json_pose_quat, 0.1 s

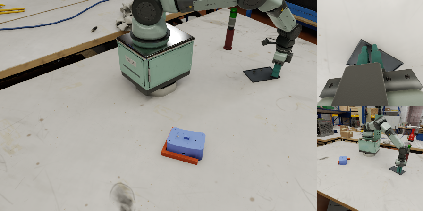R 315 468 30, 0 0 -100, 34 -94 0, 11. Camera 875 -688 816, -59 48 -65, 63 78 0
{"arm": {"position": [0.315, 0.468, 0.030], "rotation": [0.000, -0.985, -0.171, -0.001], "gripper": 0.011}}

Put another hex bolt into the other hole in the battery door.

{"arm": {"position": [0.314, 0.467, 0.030], "rotation": [0.000, -0.985, -0.170, 0.000]}}
